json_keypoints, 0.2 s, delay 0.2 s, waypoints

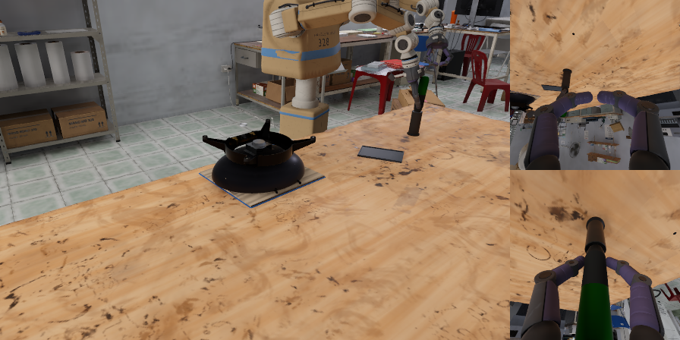R 515 -56 128, 32 7 -94, -18 98 1, 27, tips 0 -22 146, 0 22 146. L 519 243 222, 32 -56 -77, 87 50 0, 5, tips 0 11 130, 0 -11 130. Base. Camera 789 -1618 542, -50 75 -43, 83 55 0
{"right": {"points": [476.7, -64.1, 241.2, 519.6, -79.1, 127.7, 511.2, -32.6, 128.2], "thumb": [0.0, -21.7, 145.6], "index": [0.0, 22.2, 146.0]}, "left": {"points": [480.3, 310.3, 314.1, 529.8, 249.7, 222.2, 507.9, 237.0, 222.3], "thumb": [0.0, 11.2, 129.7], "index": [0.0, -10.8, 130.5]}, "base": [0.0, 0.0, 0.000]}

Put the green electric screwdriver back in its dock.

{"right": {"points": [476.2, -63.5, 240.9, 522.2, -91.6, 127.9, 508.9, -21.3, 127.6], "thumb": [0.0, -37.5, 145.8], "index": [0.0, 36.6, 146.3]}, "left": {"points": [480.3, 309.9, 313.9, 530.0, 249.2, 222.2, 507.9, 236.4, 222.2], "thumb": [0.0, 11.3, 129.8], "index": [0.0, -10.9, 130.4]}, "base": [0.2, 0.4, 0.001]}
